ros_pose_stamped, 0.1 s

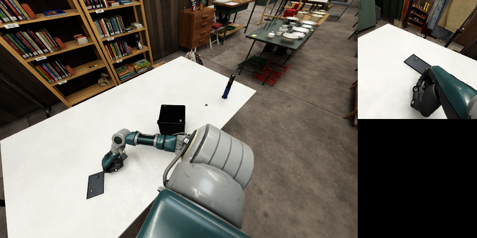R 483 -80 9, -16 18 -97, 56 82 6, 5, tips 18 31 107, 18 58 109, 7 44 70, -10 41 62, -21 39 56. Base. Head -64 52. Camera 86 -71 714, 27 -55 -79, -90 -44 0
pose: {position: {x: 0.4828, y: -0.0799, z: 0.0092}, orientation: {x: -0.290, y: -0.949, z: -0.063, w: 0.105}}
gripper: {position: 0.0047}
thumb: {thumb_x: 0.0175, thumb_y: 0.0314, thumb_z: 0.1070}
index: {index_x: 0.0182, index_y: 0.0583, index_z: 0.1086}
middle: {middle_x: 0.0067, middle_y: 0.0438, middle_z: 0.0696}
ring: {ring_x: -0.0096, ring_y: 0.0412, ring_z: 0.0618}
little: {little_x: -0.0215, little_y: 0.0395, little_z: 0.0559}
base: {forward: 0.0000, left: 0.0000, turn_left: 0.000}
head: {pan: -1.114, tilt: 0.909}

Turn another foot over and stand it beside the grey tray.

pose: {position: {x: 0.4820, y: -0.0802, z: 0.0085}, orientation: {x: -0.284, y: -0.937, z: -0.083, w: 0.185}}
gripper: {position: 0.0022}
thumb: {thumb_x: 0.0174, thumb_y: 0.0325, thumb_z: 0.1060}
index: {index_x: 0.0191, index_y: 0.0558, index_z: 0.1069}
middle: {middle_x: 0.0066, middle_y: 0.0438, middle_z: 0.0704}
ring: {ring_x: -0.0096, ring_y: 0.0413, ring_z: 0.0617}
little: {little_x: -0.0213, little_y: 0.0395, little_z: 0.0558}
